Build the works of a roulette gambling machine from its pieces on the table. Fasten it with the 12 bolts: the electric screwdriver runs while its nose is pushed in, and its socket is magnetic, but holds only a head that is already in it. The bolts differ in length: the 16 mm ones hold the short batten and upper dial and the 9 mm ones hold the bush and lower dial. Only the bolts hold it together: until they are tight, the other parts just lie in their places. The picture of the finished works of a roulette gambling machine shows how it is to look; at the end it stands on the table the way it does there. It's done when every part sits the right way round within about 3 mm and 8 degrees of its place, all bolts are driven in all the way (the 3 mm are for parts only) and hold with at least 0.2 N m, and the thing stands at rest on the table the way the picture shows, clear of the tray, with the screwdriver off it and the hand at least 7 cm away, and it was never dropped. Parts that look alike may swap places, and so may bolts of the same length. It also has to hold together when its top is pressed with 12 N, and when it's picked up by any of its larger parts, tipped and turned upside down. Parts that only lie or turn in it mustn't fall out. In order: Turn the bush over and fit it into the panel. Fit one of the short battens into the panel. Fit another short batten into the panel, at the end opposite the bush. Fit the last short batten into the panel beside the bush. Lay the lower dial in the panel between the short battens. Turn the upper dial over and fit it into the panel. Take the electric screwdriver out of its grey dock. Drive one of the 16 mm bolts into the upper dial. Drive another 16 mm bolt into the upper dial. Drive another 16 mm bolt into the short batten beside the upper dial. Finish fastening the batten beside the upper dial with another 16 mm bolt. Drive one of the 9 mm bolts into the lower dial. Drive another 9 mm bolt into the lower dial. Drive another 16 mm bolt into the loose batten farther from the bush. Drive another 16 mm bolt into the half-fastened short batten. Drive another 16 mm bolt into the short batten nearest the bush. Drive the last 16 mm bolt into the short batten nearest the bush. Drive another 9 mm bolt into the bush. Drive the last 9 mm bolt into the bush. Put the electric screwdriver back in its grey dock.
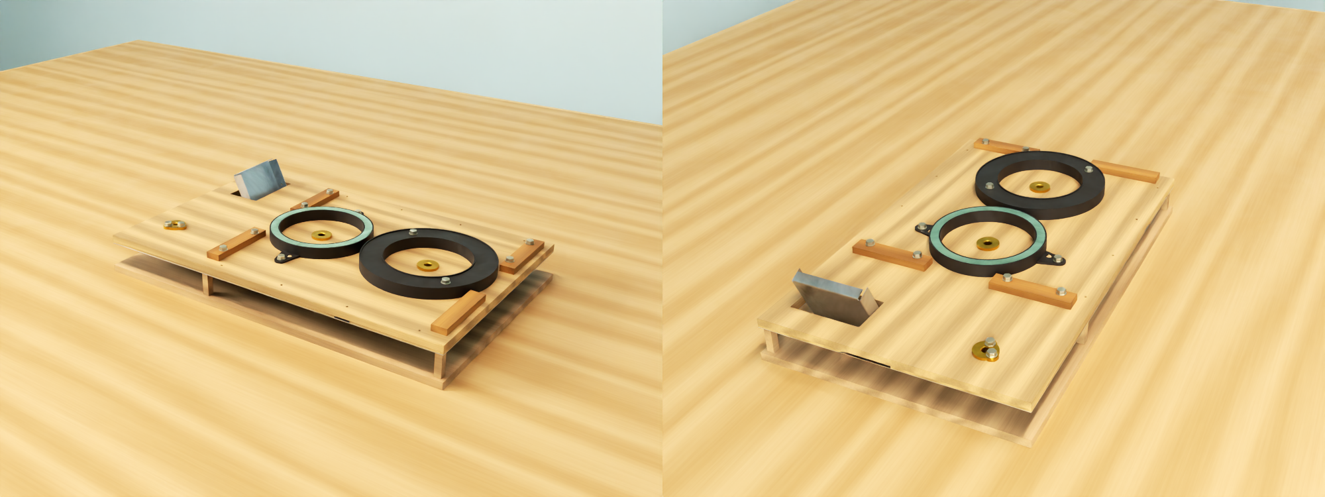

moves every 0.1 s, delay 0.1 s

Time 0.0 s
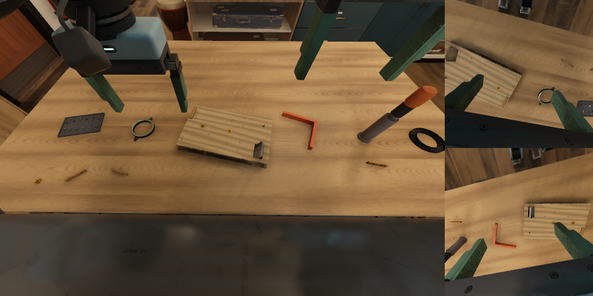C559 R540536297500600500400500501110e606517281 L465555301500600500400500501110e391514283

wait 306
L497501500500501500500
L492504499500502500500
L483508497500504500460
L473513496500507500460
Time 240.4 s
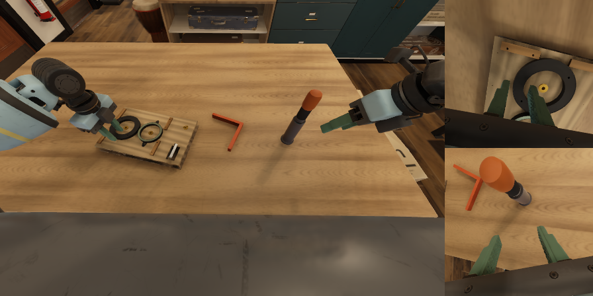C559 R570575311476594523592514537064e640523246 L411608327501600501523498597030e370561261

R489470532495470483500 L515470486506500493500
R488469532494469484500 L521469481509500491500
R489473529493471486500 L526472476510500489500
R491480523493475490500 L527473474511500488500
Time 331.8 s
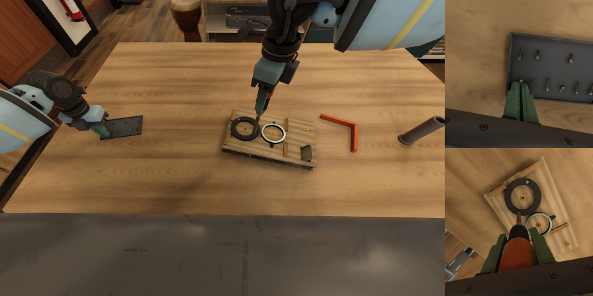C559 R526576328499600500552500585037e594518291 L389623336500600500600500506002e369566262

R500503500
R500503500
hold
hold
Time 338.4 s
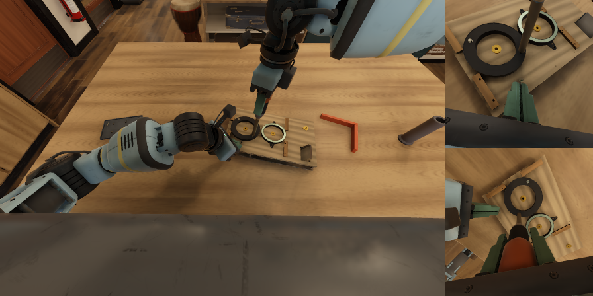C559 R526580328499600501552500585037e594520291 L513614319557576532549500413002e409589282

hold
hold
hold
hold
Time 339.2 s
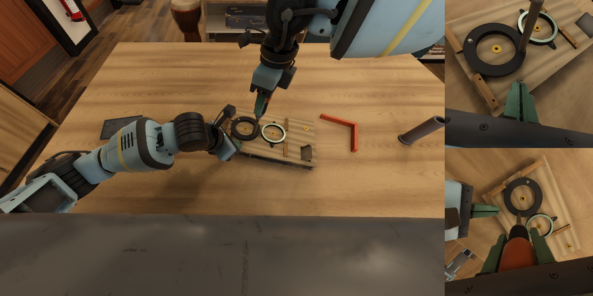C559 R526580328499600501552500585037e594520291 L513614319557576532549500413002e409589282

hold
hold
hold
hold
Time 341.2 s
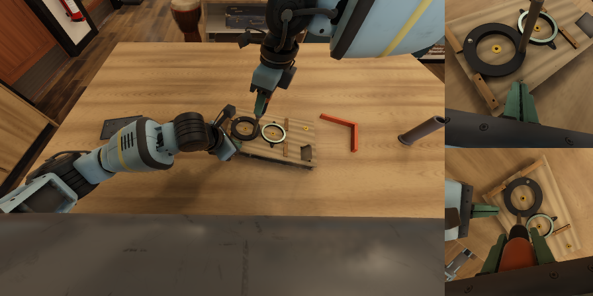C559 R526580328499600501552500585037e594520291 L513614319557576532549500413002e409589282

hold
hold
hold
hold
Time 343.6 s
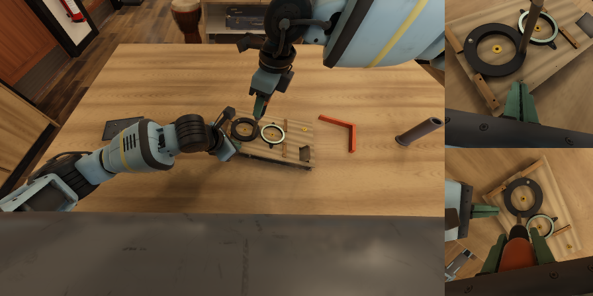C559 R527581331499600501551500586037e596525295 L514615321556576533550500414002e410588283

R500505500500500500500
hold
hold
hold
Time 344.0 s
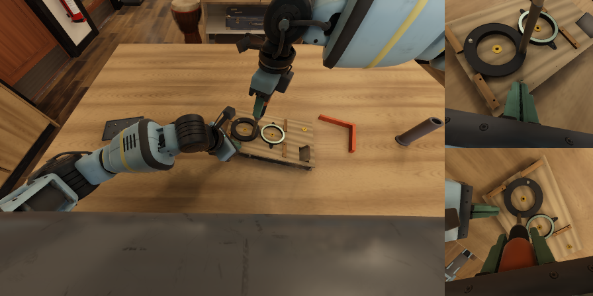C559 R526581331499600501551500586037e596525296 L514615321556576533550500414002e410588283

hold
R500505500
hold
hold
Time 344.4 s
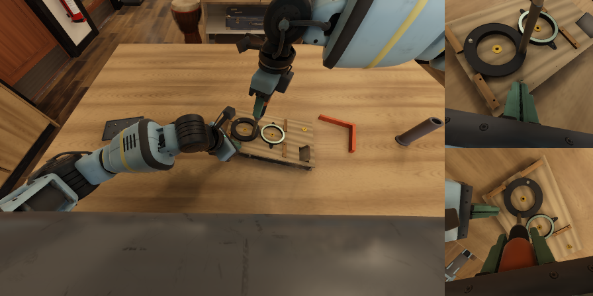C559 R526582331499600501551500586037e596525296 L514615321556576533550500414002e410588283

hold
hold
hold
hold
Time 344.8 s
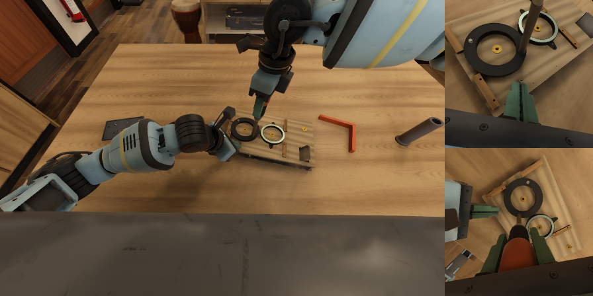C559 R527582331499600501551500586037e596525296 L514615321556576533550500414002e410588283

hold
hold
hold
hold
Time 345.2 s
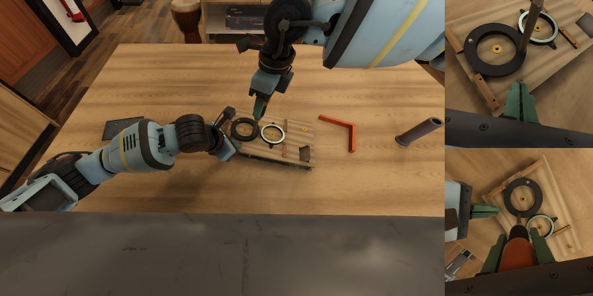C559 R526582331499600501551500586037e596525296 L514615321556576533550500414002e410588283

hold
hold
hold
hold
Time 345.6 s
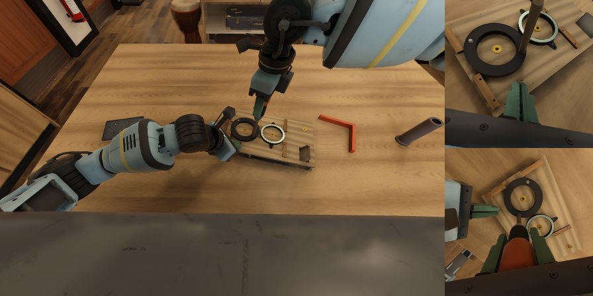C559 R526582331499600501551500586037e596525296 L514615321556576533550500414002e410588283

hold
hold
hold
hold
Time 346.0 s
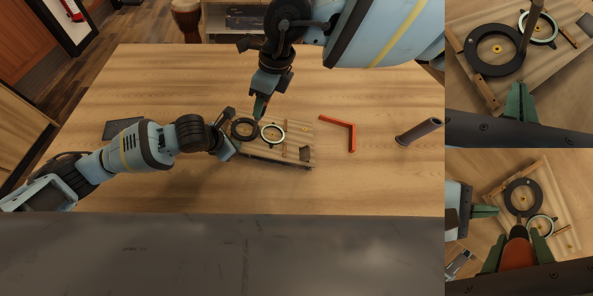C559 R526582331499600501551500586037e596525296 L514615321556576533550500414002e410588283

hold
hold
hold
hold
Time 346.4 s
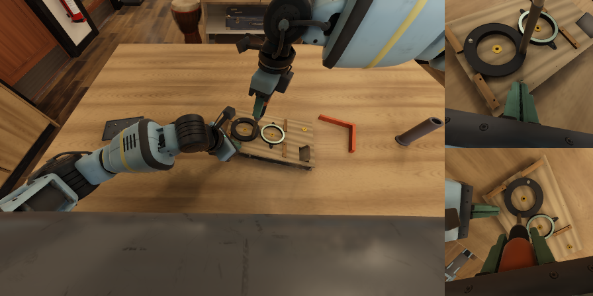C559 R526582331499600502551499586037e596525296 L514615321556576533550500414002e410588283

hold
hold
hold
hold
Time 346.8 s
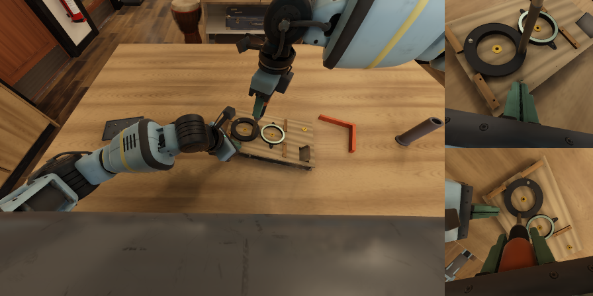C559 R527582330498600503550498587037e597525295 L514615321556576533550500414002e410588283

hold
R500505502
hold
R500505499
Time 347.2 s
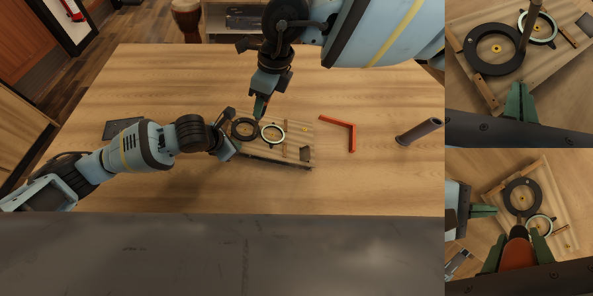C559 R527582331501600500550499587037e595524296 L514615321556576532550499413002e410588282

hold
hold
hold
R501505499
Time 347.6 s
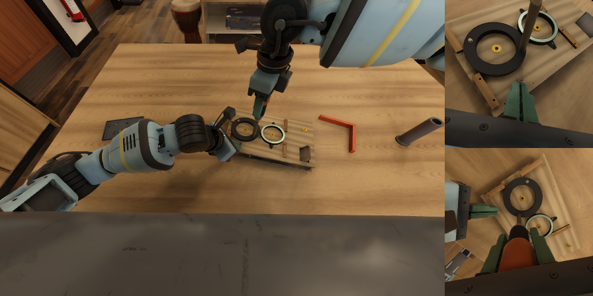C559 R527582331501600500551499586037e595524296 L514615321556576532550500413002e410588282

hold
hold
hold
hold
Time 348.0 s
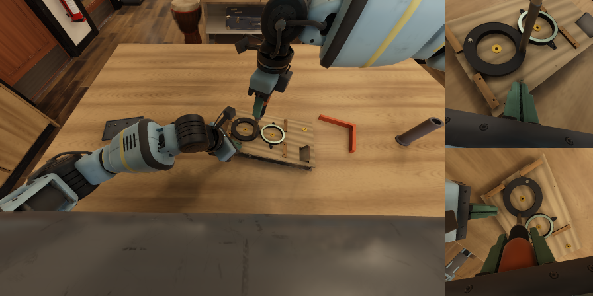C559 R527582331501600500551499586037e595525296 L514615321556576532550500413002e410588282

hold
hold
hold
hold
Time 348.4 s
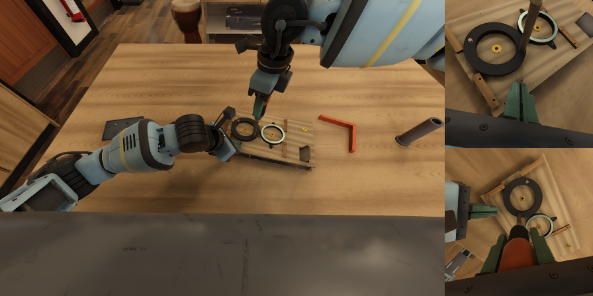C559 R527582331501600500551499586037e595525296 L514615321556576532550500413002e410588282

hold
hold
hold
hold
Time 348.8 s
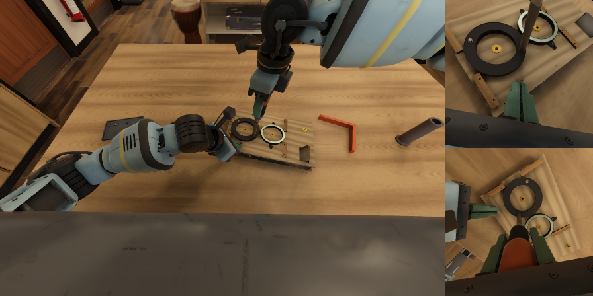C559 R527582331501600500551499586037e595525296 L514615321556576532550500413002e410588282

hold
hold
hold
R501504499
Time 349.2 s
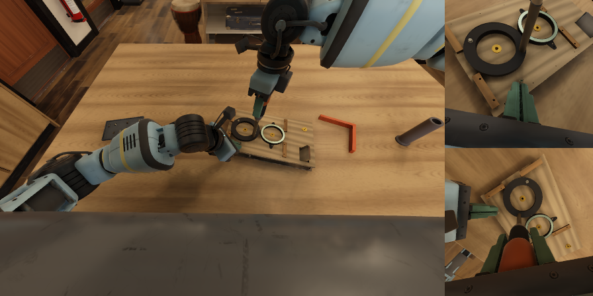C559 R527582331501600500551499586037e595525296 L514615321556576532550500413002e410588282

R500500499
R500496499
R500491499
R501485499 L499502500
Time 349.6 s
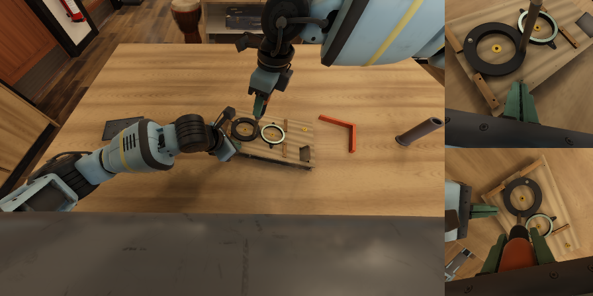C559 R527581331501600501551499586037e595524296 L514614321556576532550500413002e410588282

R500482499 L499499501
R498480498 L498496501500499500500
R491474497 L496493501503497497500
R483469496 L492489502507494493500
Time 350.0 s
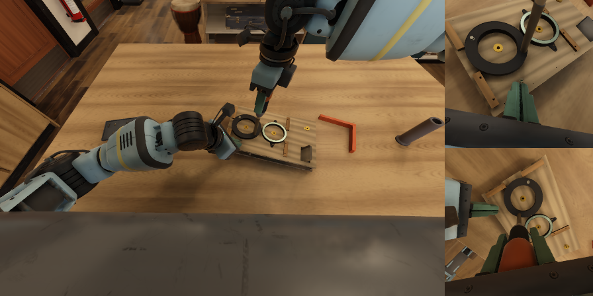C559 R525574330501600502551498586037e594521295 L513609322559572538553502415002e409587282

R473465493499500504500 L487488501511491487500
R466462491 L483487502515489482500
R462461489 L480487502517488478500
R460460487498499505500 L480488503518487477500e484536442
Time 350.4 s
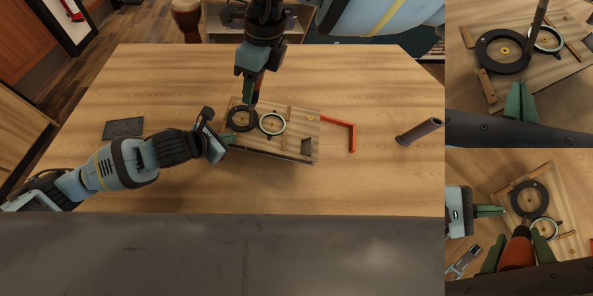C559 R514564328502600503551496586041e584515297 L506601323567545559565504424002e398595268

R461463486 L482491502517488479500
R465468489 L485495501513490483500
R473479491 L489501501508493488500
R482489493497500506500e492495499 L493505501505496494500
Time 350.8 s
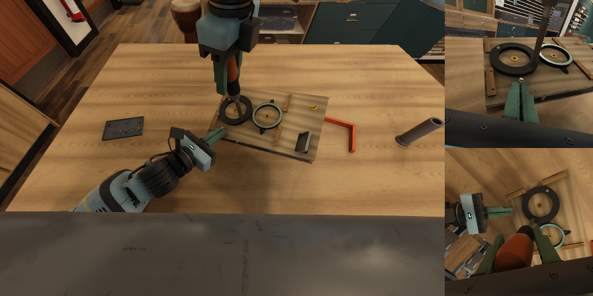C559 R501555324501600504551496586046e573510297 L499595323565511575576501435002e398608246

R489493495 L498506501501498498500
R493495496
hold
hold
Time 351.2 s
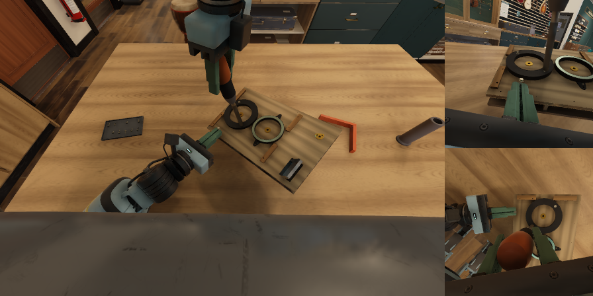C559 R499556321499600503551498586041e571510294 L497597321565508576576500435002e397611242

hold
R498496500
hold
R498495500
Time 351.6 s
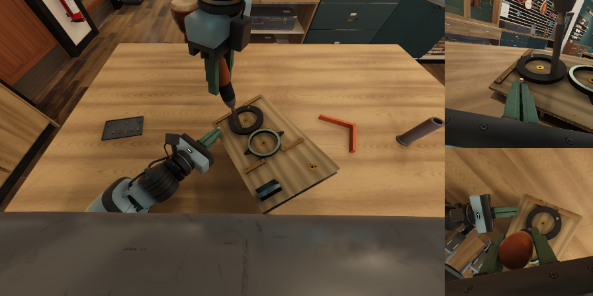C559 R498557321498600501552500586040e572511295 L497597322564509576576500435002e397611242

L502502499
hold
hold
hold
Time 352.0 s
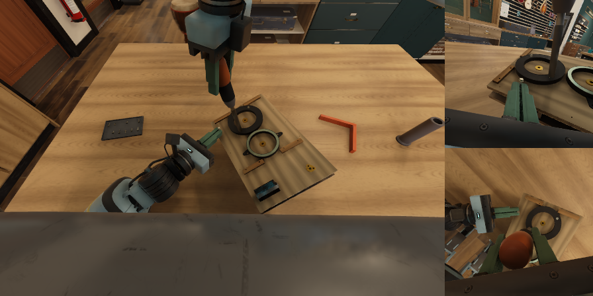C559 R498557321497600502551500586040e572511295 L497597322564508576576500435002e397611242

hold
hold
hold
hold
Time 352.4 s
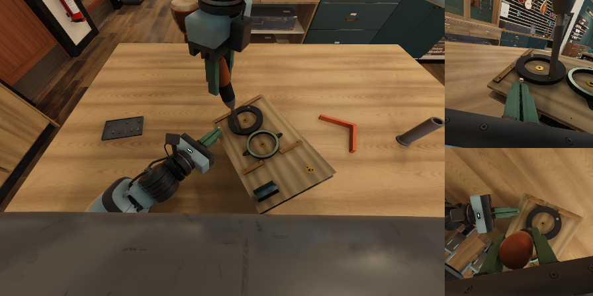C559 R498557321497600501552500586040e572511295 L497597322564509576576500435002e397611242

hold
hold
R498495500
R498494500
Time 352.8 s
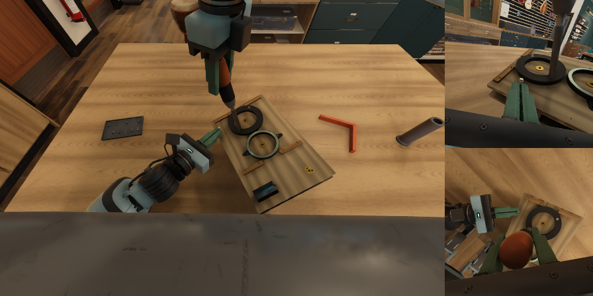C559 R498557321497600502551500586040e572511295 L497597322564508576576500435002e397611242

hold
hold
hold
hold
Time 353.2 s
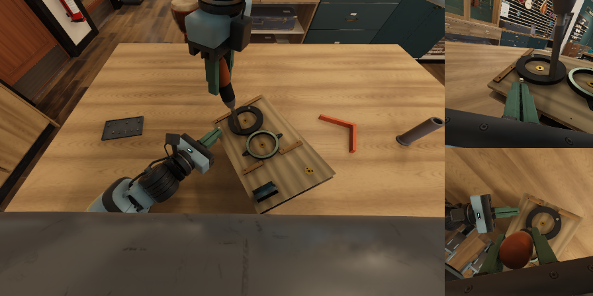C559 R498556321497600501552500586040e572511295 L497597322564508576576500435002e397611242

hold
hold
hold
R498495500
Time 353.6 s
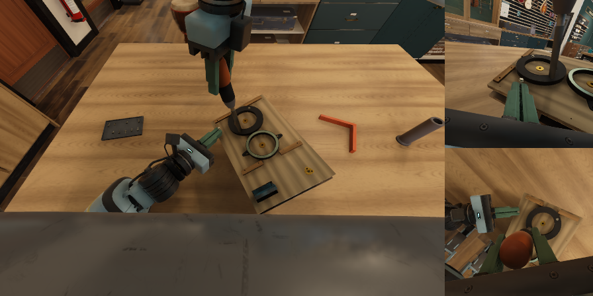C559 R498556321497600502551500586040e572511295 L497597322564508576576500435002e397611242

hold
hold
hold
hold
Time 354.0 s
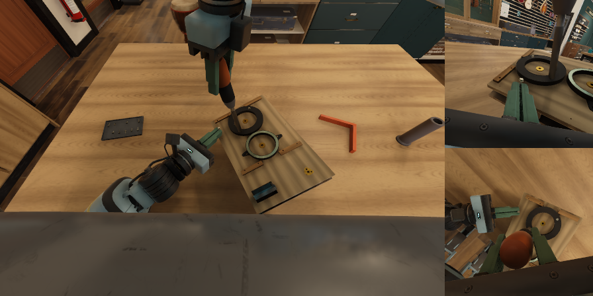C559 R498557321497600501551500586040e572511295 L497597322564508576576500435002e397611242

hold
hold
hold
hold
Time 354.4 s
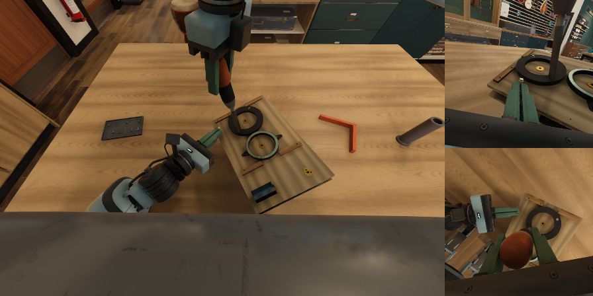C559 R498556321497600501552500586040e572511295 L497597322564509576576500435002e397611242

hold
hold
hold
hold
